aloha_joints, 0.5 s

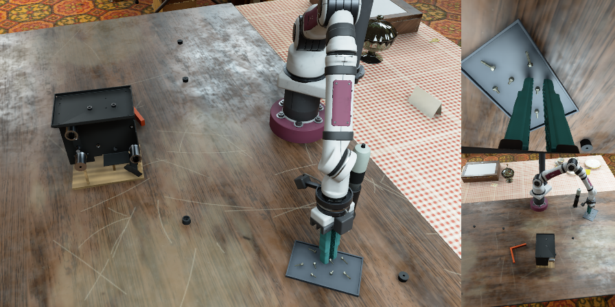R joints -24 49 93 -1 36 -51, 421 205 16, 7 11 -99, -86 52 0, 12. Camera 1024 250 795, -68 -31 -66, -42 91 1
[-0.416, 0.864, 1.630, -0.011, 0.620, -0.891, 0.15]

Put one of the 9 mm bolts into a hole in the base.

[-0.416, 0.867, 1.629, -0.011, 0.620, -0.890, 0.00]
